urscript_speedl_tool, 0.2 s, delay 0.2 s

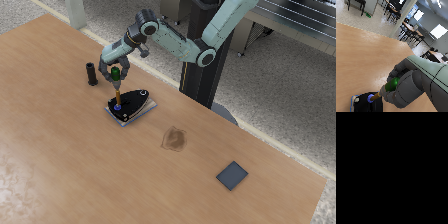R -152 761 793, 1 100 0, -100 1 -9, 25, tips 20 33 149, 31 77 150, 8 78 149, -14 52 68. Base. Camera 998, 6 77 63, 100 -7 0

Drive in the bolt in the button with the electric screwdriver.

speedl(in_tool([-0.006, -0.020, 0.011, 0.00, 0.00, 0.00]), a=5)
rq_move(232)
set_thumb([0.000, 0.000, 0.000])
set_index([0.000, 0.000, 0.000])
set_middle([0.000, 0.000, 0.000])
set_ring([0.000, 0.000, 0.000])
set_base([0.000, 0.000, 0.00])
